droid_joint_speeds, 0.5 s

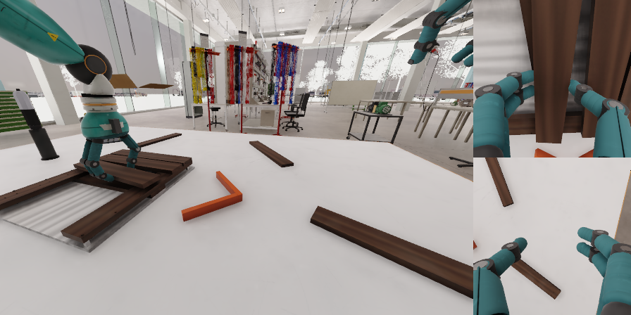R joints 82 96 -38 111 -89 85 -50, 519 -366 293, 42 0 -91, 0 -100 0, 69, tips 0 -44 145, 12 43 147, -12 42 146. L joints 120 64 -124 85 -66 55 10, 557 302 46, -1 2 -100, 91 -41 -1, 40, tips 0 29 145, 12 -29 146, -12 -29 146. Torso joints 419. Base. Head 0 22. Camera 194 0 228, 93 0 -37, 0 -100 0

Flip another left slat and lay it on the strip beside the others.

[0.00, 0.00, 0.00, 0.00, 0.00, 0.00, 0.00, 0.45, 0.000, 0.000, 0.000, 0.000, 0.000, 0.000, 0.000, 0.000, 0.000, -0.02, 0.00, 0.00, 0.00, -0.01, -0.02, -0.01, 0.80, 0.000, 0.000, 0.000, 0.000, 0.000, 0.000, 0.000, 0.000, 0.000, 0.000, 0.000, 0.000, 0.000, 0.00, 0.00]
